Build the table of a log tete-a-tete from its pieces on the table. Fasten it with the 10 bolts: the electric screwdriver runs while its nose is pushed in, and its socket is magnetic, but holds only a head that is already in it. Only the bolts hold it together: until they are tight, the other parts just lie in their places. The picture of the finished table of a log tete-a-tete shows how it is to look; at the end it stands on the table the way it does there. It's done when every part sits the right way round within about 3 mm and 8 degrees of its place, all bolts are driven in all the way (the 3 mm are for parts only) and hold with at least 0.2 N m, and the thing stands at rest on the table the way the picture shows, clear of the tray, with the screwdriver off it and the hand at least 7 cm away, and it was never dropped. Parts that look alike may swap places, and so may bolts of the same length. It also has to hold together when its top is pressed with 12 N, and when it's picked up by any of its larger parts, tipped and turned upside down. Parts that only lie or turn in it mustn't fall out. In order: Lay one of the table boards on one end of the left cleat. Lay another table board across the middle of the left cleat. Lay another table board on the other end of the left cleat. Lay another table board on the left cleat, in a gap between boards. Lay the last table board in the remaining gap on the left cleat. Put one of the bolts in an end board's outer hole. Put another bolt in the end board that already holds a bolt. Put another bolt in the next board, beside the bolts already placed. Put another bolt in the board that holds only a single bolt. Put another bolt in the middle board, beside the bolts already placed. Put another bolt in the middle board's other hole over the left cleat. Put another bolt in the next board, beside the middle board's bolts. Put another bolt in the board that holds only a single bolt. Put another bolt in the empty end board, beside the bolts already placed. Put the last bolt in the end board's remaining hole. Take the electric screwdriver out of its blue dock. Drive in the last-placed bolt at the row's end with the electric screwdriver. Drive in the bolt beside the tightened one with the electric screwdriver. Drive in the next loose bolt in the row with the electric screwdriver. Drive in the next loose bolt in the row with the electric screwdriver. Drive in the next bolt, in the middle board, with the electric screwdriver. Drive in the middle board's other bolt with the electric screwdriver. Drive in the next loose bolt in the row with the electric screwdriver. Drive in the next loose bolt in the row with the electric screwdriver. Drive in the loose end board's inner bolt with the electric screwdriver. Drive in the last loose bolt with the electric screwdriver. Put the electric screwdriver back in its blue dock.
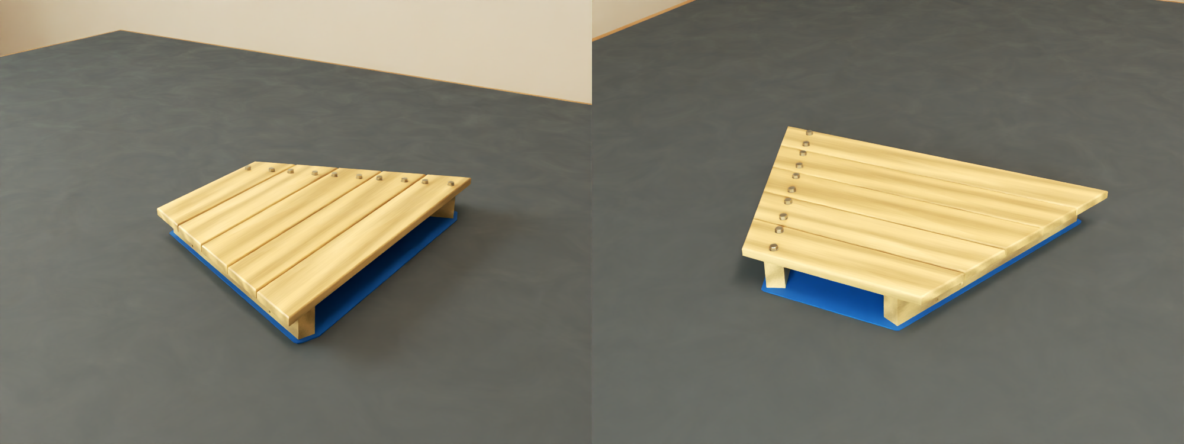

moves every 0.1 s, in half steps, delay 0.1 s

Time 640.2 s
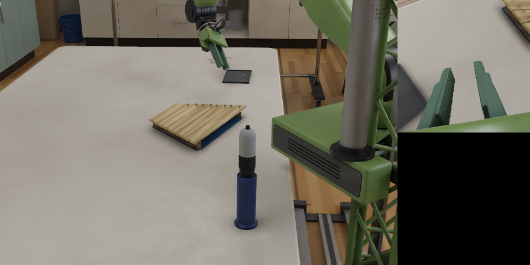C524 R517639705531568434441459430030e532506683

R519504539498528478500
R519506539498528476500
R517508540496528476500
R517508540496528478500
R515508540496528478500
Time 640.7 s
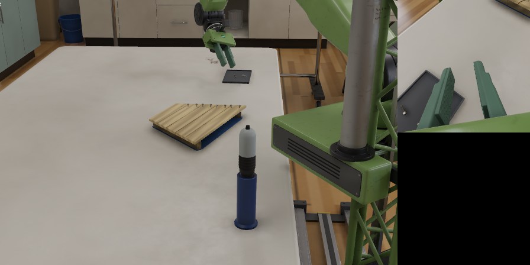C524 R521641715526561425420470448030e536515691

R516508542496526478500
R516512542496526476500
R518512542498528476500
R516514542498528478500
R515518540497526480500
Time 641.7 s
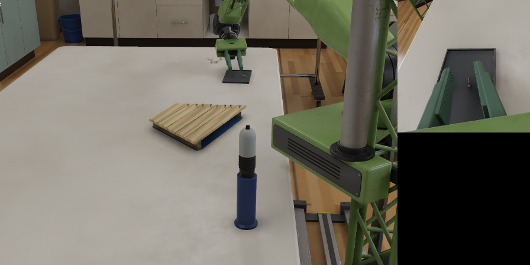C524 R528651734512550414401501487030e548540708

R500510500
hold
hold
hold
hold
hold
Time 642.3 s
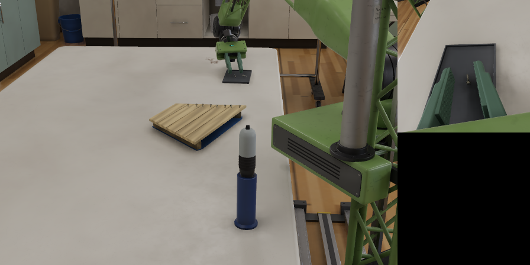C524 R528652734512551415401500487030e548541708

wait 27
R500500500500502500482
hold
hold
hold
R498502500
R496508501
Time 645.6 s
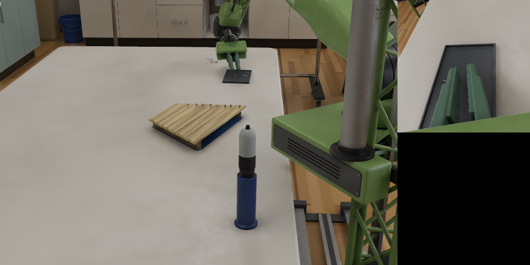C524 R528652734511551414401500488012e548541708

R496512501
R498512500
R500510500
R500508500
R500506500
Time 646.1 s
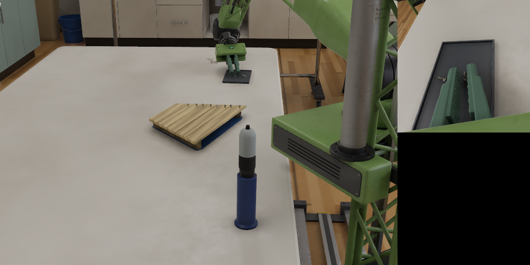C524 R527654734511551414401500487012e548543709

hold
R500500500500500500488
hold
hold
hold
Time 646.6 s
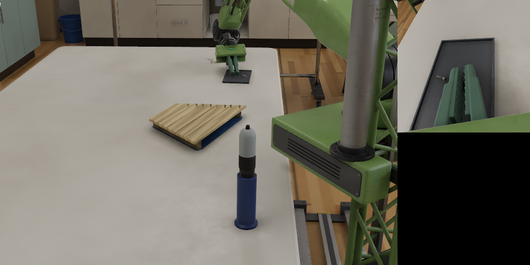C524 R527655734511550414401500488006e548544709

hold
hold
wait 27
R500492500
R498484498502500500500
R494476491506502497500
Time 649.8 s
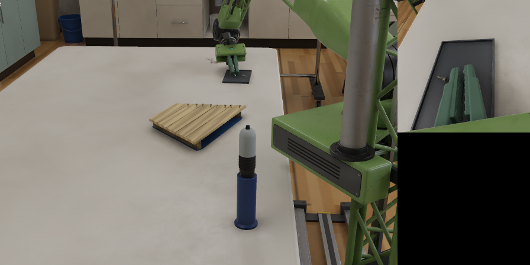C524 R527654734511551414401500488006e548544709

R491472485509504494500
R488470478515508491500
R487472470520512488500
R483476462524514486500
R479482463526514485500
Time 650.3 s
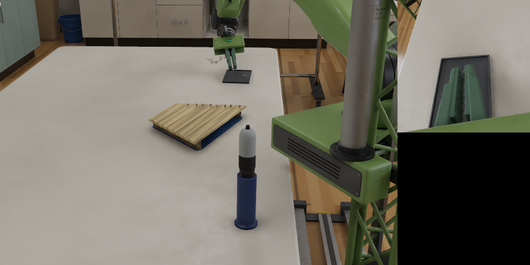C524 R524647727509562422401511497006e546525701

R479486463526514485500
R480484465526514485500
R482484467526514485500
R484486464526514485500
R484488464526514485500
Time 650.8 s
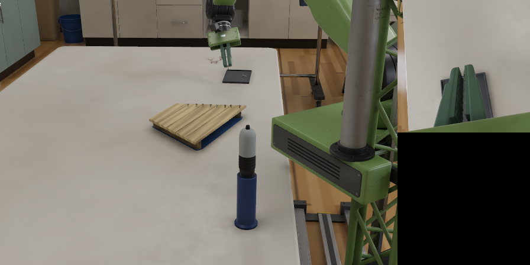C524 R519643719510576436403522512006e544510691

R482488465526514485500
R482488467526514485500
R484488466525514483500
R486490466525514483500
R485490464524514486500
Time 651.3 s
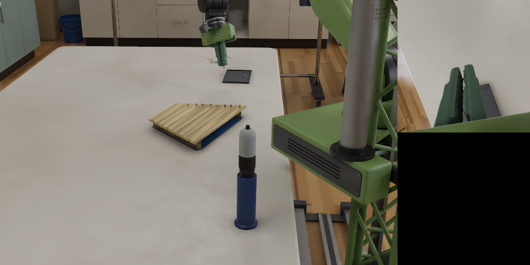C524 R515640709514587453410531530006e539494678

R484492464524514486500
R482490465526514485500
R482492465526514485500
R485490464526514485500
R485494464524514486500
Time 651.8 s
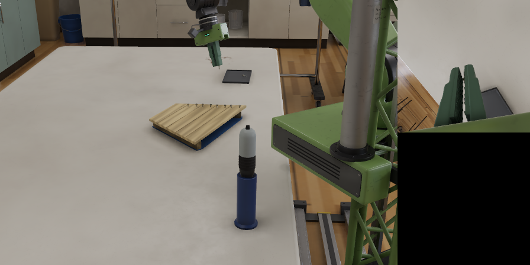C524 R510638699522594474420533551006e531482662

R485494464525514483500
R485494462525514483500
R485496462526514485500
R485496464526514485500
R485498464524514486500
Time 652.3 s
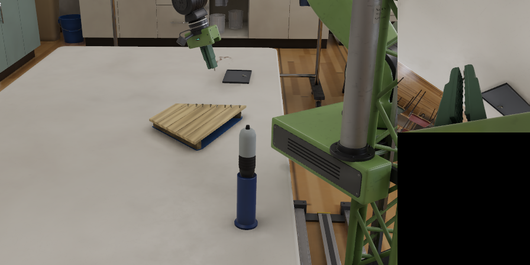C524 R507636690532594491431530567006e524477652

R486498468522512486500
R491500473518510487500
R493500481513508492500
R496502489507506495500
hold
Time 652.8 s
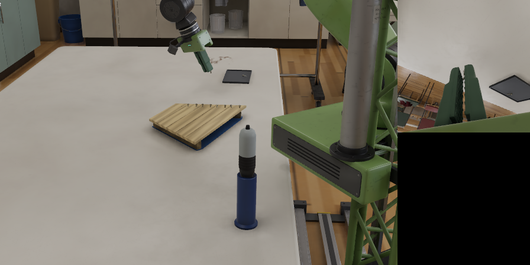C524 R504636683542591503442524578006e515476643

hold
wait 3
B499500501
B493505506
B481513518
B468521530
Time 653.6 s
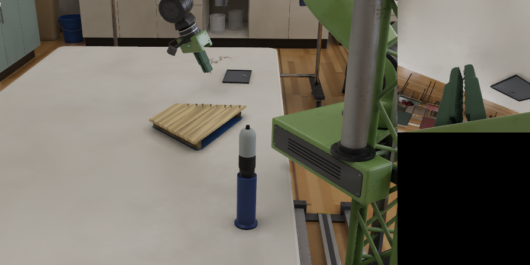C524 R502636680542591503441524577006e512476637

B461527537
B462529536
B469525530
B481515519
hold
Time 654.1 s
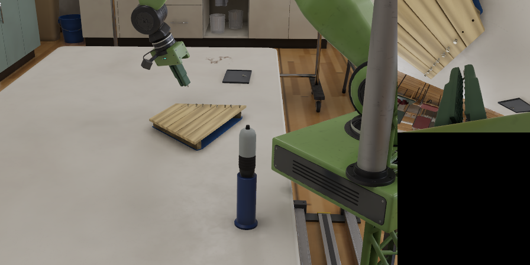C524 R484636643541591509432524569006e499476603

hold
R498502502500500500500
hold
hold
hold
